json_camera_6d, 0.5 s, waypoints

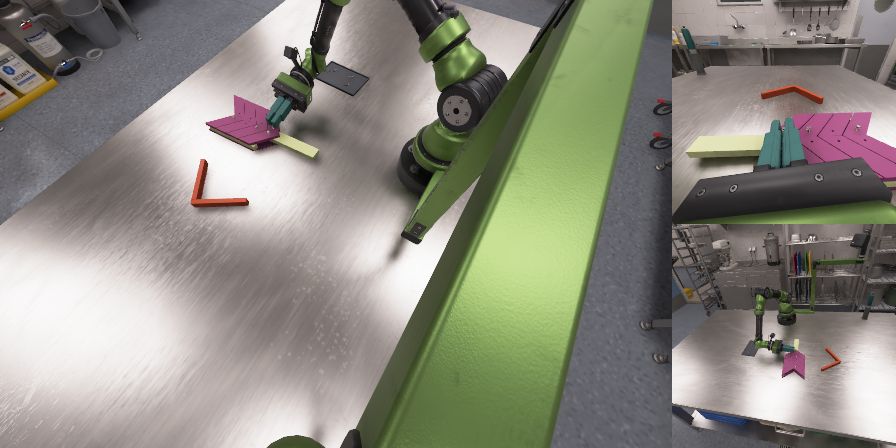R -165 -272 629, -50 85 -19, -86 -50 3, 6. Camera 1282, 0 -40 -92
{"arm": {"position": [-0.165, -0.272, 0.629], "rotation": [0.067, -0.177, -0.982, -0.863, -0.504, 0.032], "gripper": 0.006}}

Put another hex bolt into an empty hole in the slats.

{"arm": {"position": [-0.165, -0.270, 0.633], "rotation": [0.067, -0.177, -0.982, -0.863, -0.504, 0.032], "gripper": 0.004}}
